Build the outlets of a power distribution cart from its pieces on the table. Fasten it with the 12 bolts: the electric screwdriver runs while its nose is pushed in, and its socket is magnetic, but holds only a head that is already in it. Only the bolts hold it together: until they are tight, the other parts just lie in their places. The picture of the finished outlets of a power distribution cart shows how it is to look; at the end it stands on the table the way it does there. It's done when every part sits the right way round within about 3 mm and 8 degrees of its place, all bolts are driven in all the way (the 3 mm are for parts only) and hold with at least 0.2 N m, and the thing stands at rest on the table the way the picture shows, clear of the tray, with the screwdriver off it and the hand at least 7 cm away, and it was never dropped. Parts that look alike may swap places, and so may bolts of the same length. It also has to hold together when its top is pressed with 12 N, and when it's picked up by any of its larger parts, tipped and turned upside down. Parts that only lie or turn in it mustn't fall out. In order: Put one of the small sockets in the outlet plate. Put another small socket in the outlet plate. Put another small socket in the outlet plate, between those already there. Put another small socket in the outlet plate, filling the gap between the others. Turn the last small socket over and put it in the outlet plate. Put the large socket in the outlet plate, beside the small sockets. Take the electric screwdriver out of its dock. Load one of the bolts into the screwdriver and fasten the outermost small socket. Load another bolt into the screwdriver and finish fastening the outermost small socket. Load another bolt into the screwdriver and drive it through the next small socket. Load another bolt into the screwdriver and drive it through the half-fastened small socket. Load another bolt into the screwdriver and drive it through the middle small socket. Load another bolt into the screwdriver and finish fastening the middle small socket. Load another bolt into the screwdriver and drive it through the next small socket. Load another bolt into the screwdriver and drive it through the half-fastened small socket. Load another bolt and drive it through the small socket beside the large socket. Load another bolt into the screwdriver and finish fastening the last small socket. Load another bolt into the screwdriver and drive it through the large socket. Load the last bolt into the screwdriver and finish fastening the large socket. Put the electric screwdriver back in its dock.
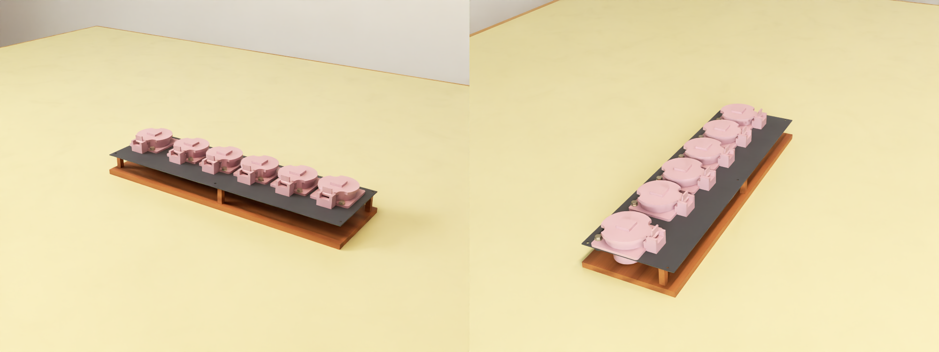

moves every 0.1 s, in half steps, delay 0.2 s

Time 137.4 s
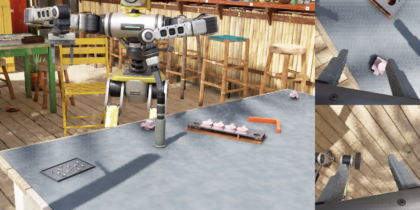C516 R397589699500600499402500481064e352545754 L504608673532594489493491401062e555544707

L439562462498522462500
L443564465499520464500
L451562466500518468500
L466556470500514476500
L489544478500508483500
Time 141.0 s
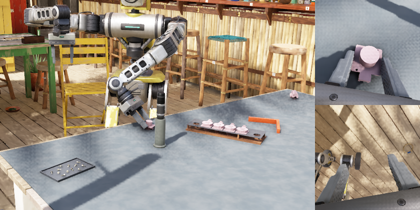C516 R397589699500600499402500481064e351545754 L494644656566571474463500407043e510569704

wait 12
L500498500
L498494501
L501486502
L505474504498500504500
L513466505497498510500
L528464512495498523500
L544468520491498536500
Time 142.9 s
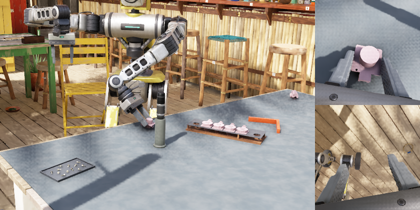C516 R397589699500600499402500481064e351545755 L494641656565571473463499407043e513566703

L559476527489496547500
L566484531491494556500
L569490535491494560500
L570494536494494561500
L570496536498494560500
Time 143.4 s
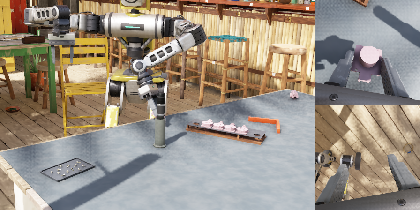C516 R397589699500600499402500481064e352545755 L507633661537587468470479407043e547554704

L569498535500494559500e633506611
L567502536501492560500
L567502539504492561500
L567500539507494559500
L564496535508494556500
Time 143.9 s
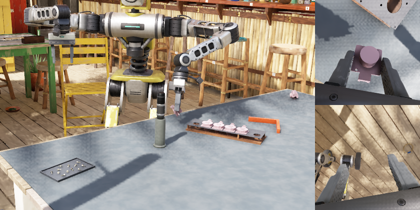C516 R397588699500600499402500481064e351544755 L525632671486593467492466406043e586555730

L563494534510496552500
L560494533510498549500
L559490534513498550500
L559488534515500553500
L558490533515502553500
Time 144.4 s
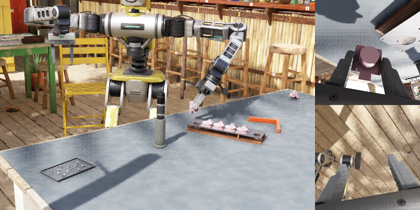C516 R397589700500600499402500481064e351544755 L543631681443578473512476404043e598557756

L554498531516502547500
L543508523512502538500
L528518515507502524500
L515522507504502512500
L505518504
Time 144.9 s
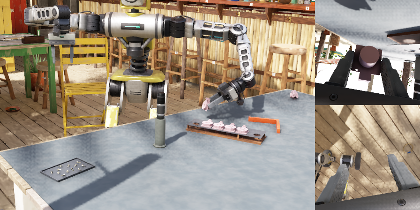C516 R397589700500600499402500481064e351544755 L558630689415550483518497402043e598559755

L501512502501500502500
hold
hold
hold
hold
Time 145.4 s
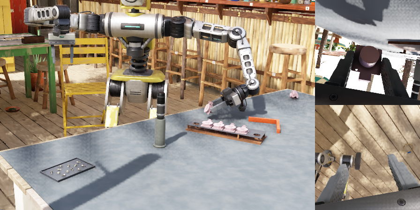C516 R397589699500600499402500481064e351544755 L560634690412545485517500402043e597562751

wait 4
L500502500
L500504500
L500506500
L501510502
L501512502
L500510500
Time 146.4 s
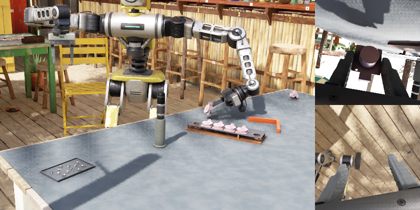C516 R397589699500600499402500481064e351544755 L560635690412545484517500402043e597562751

L499510498
L499510498
L500512500499500498500
L502512499
L502510499
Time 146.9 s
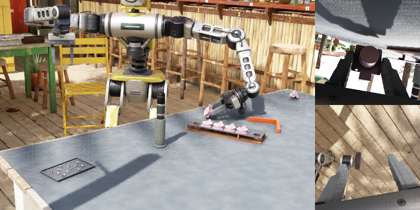C516 R397589699500600499402500481064e351544755 L560638690412545485517500401043e596564749

L500508500
L500506500
L500506500
L498508501
L500508503
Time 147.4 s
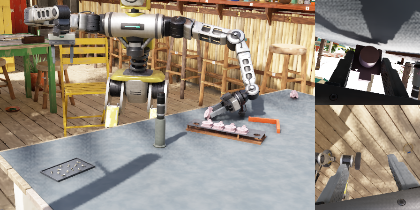C516 R397589699500600499402500481064e351544755 L560641690412545484517499402043e595565748

L500506500
L500506500
hold
L500506500
L500500500
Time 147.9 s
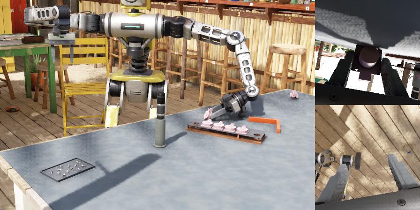C516 R397589700500600499402500481064e351544755 L560642690412545484517499402043e595566748

hold
hold
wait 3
L500500500500500500516
hold
hold
